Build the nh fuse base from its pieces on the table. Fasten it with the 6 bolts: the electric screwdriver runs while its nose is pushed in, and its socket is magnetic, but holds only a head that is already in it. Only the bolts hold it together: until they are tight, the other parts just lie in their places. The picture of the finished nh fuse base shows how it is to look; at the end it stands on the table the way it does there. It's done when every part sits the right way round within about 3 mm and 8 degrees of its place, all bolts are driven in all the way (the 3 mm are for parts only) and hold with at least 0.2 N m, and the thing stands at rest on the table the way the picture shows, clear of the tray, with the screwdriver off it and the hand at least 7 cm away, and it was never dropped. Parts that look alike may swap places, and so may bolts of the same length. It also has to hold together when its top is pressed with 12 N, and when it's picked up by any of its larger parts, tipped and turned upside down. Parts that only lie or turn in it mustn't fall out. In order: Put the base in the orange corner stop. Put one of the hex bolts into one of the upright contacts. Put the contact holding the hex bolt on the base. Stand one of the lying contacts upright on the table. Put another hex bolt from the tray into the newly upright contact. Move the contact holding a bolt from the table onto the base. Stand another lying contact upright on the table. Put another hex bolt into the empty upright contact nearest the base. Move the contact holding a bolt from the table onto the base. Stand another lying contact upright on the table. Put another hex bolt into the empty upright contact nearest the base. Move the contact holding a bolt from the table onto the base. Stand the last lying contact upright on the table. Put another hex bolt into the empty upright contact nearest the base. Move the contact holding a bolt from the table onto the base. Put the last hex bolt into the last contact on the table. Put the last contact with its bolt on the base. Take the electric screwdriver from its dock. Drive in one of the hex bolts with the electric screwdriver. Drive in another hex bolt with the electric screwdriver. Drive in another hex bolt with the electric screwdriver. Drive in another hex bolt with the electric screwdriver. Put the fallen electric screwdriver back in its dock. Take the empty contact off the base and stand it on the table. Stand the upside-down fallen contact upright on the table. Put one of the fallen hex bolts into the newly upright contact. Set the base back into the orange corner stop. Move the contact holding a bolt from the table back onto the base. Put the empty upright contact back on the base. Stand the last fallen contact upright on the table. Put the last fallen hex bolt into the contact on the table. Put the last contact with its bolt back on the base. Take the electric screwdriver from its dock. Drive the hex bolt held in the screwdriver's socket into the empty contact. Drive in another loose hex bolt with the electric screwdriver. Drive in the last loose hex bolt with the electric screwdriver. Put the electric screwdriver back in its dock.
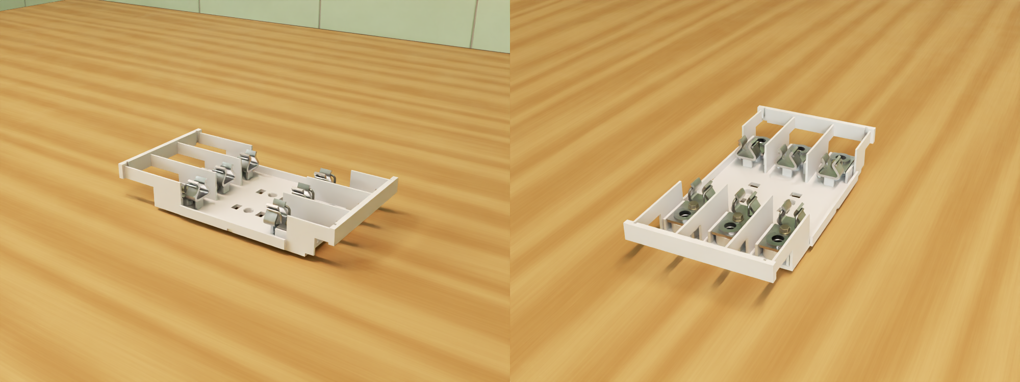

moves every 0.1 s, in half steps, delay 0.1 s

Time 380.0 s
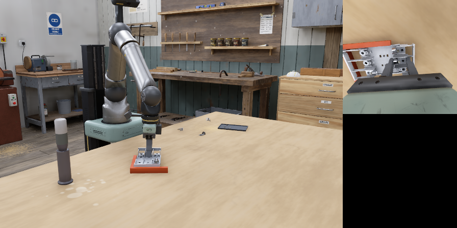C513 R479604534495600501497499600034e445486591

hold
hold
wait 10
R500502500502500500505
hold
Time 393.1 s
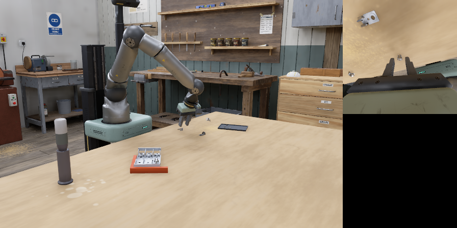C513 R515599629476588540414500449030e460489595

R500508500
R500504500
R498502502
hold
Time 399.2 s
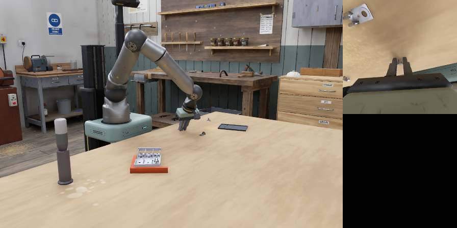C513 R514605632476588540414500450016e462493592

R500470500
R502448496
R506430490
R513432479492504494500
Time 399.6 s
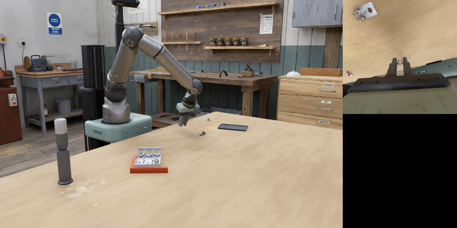C513 R514597631477589540414500450016e459490594

R518458465471514485500
R526482451455522480500
R531498442453524480500
R533502438453522482500
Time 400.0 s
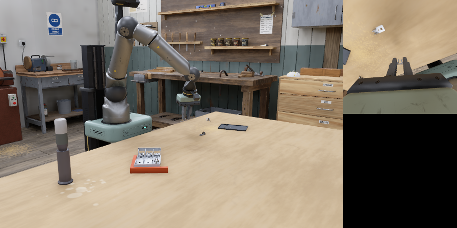C513 R519589622491598519408499460016e452478606

R531502437451520484500
R527502437449522484500
R515504439445524486500
R500504450439526489500
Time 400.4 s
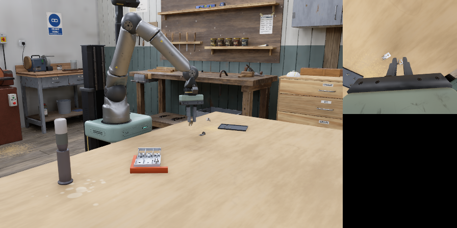C513 R525589608503598482403499477016e454473620

R486504465434528491500
R475504473430530495500
R467504479430530499500
R467506483432528501500e593546514
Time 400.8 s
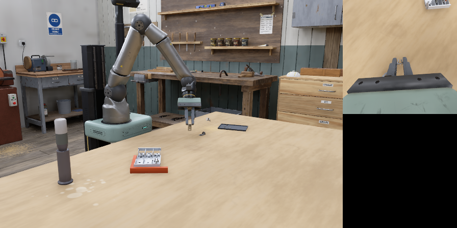C513 R521590601499577437400498500016e464473632

R473506487442522503500
R482510491456516504500
R488518495476510505500
R492524494
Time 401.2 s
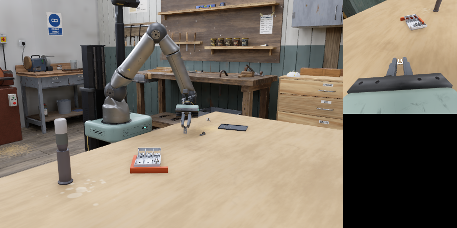C513 R516592598487549414401500515016e482483635

R496518496
R498512500
R500508502
R498506500
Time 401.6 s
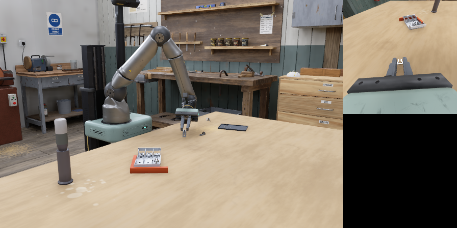C513 R516596598486547413401499516016e487487634

R500504500
hold
hold
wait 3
R498504502
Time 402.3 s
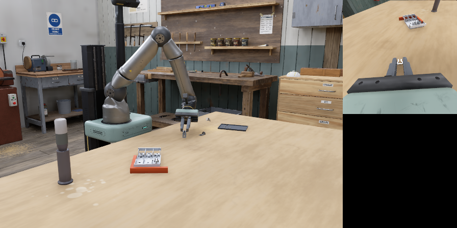C513 R516597598486547413401499516016e487488634

R498512504
R500514506
R504510510
R505508514
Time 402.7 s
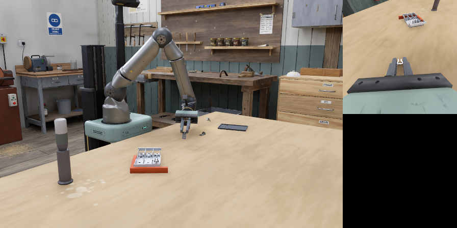C513 R516599599486547413401499516016e489489635

R503512514
R501514512
R500516510
R500516506500500500508
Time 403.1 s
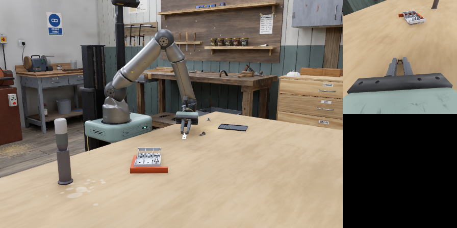C513 R516601602486547413401499516016e491491636

R502514504
R502510502
R502508502
R502508502
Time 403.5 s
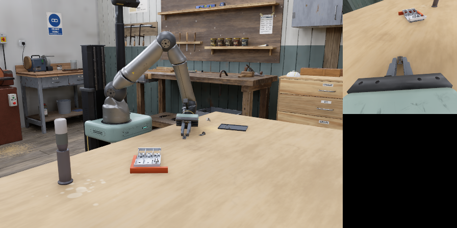C513 R516604603486547413401499516016e494493636

hold
R502502500
hold
hold
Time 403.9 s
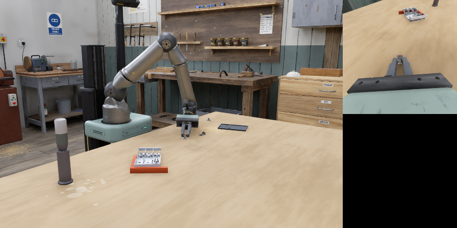C513 R517605603486547413401499516016e495494636

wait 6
R500500500500500500515
R500500500500500500509
hold
hold
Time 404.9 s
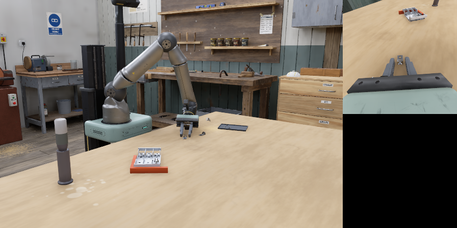C513 R517605603486547413401499516025e495494636

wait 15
R500488502
R500466502
R508448508506500498497
R523442519520502495500
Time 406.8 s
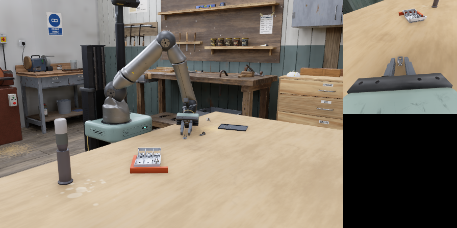C513 R517602603486547413401499516025e492492636

R539456530534506494497
R556480541544506492500
R566498551550506490497
R567502555552508490500
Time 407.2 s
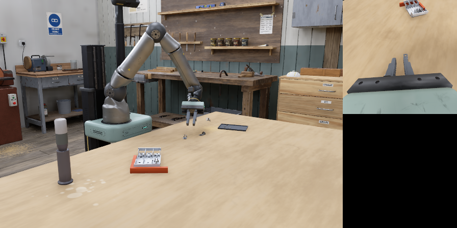C513 R525592610486567427402499519019e481482635

R569504555553508488497e492504460
R569504555553506488500
R569502555551506486500
R567502557551508486500
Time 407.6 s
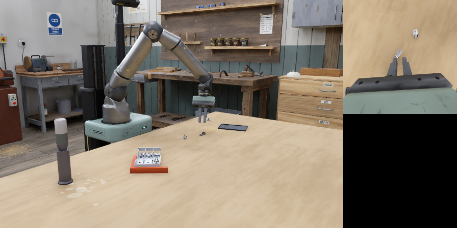C513 R540593622489591460403499524013e479483627

R565504553543508488500
R560506545526506493500
R554506544496506500500
R546504540462506512500
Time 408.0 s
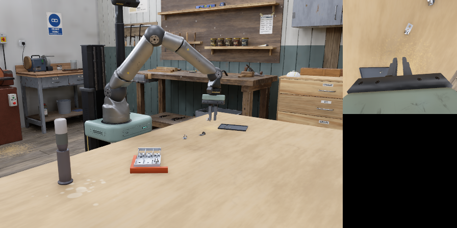C513 R555593634496599489404499529013e482488620

R542502536439504521500
R542502534429504523500
R541504530429504525500
R541502528429504525500
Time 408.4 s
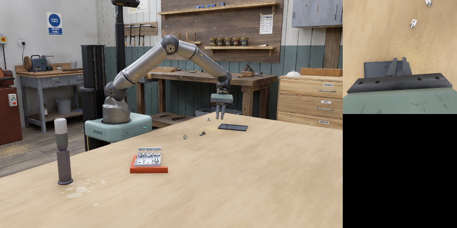C513 R565593642483587453406499533013e501500641

R535504524435502523500
R523514521451502516500
R513520511466502510500
R504522504484500505500
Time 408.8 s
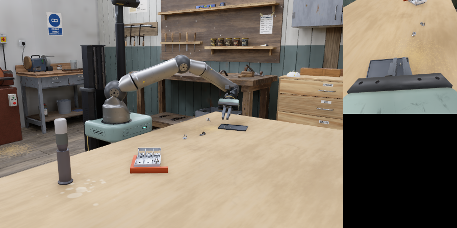C513 R572595648469554422407499536013e514525663

R498518498e501514516
R498512496
R498508500
hold
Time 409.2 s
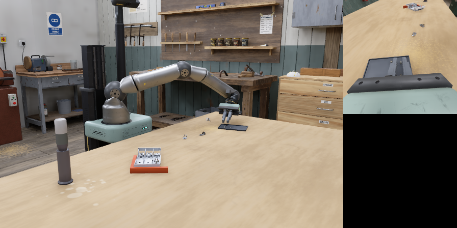C513 R573599648468548418407499536013e515531668

R500504500
R500502500
hold
hold
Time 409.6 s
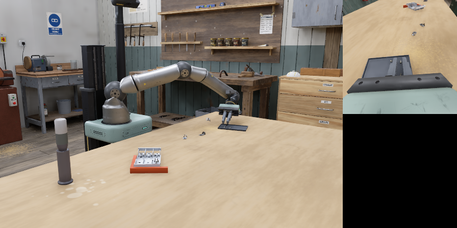C513 R572600648468548418407499536013e515531668

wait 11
R498506496
R496518490500498500500
R493522488
R496514492
